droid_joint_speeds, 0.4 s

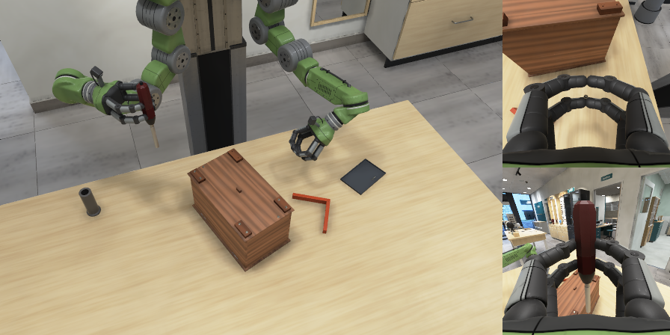R joints 55 -6 59 84 137 -114 86, 477 -328 1258, 71 70 8, 71 -71 -1, 20, tips 19 -18 145, 18 17 145, -18 18 146, -18 -18 145. L joints 14 -19 89 26 100 -133 47, 492 108 935, 0 -77 -64, -100 -2 2, 0, tips 18 7 130, 18 -6 129, -18 -7 130, -18 7 130. Torso joints 692. Base. Camera 1341 -361 1988, -61 23 -76, 34 94 0

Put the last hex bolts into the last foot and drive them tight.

[0.00, -0.05, 0.06, -0.04, 0.00, -0.01, -0.03, 0.97, 0.000, 0.000, 0.000, 0.000, 0.000, 0.000, 0.000, 0.000, 0.000, 0.000, 0.000, 0.000, -0.30, -0.14, -0.04, 0.20, 0.36, 0.24, 0.05, 1.00, 0.000, 0.000, 0.000, 0.000, 0.000, 0.000, 0.000, 0.000, 0.000, 0.000, 0.000, 0.000, 0.008, 0.000, 0.000, 0.000]
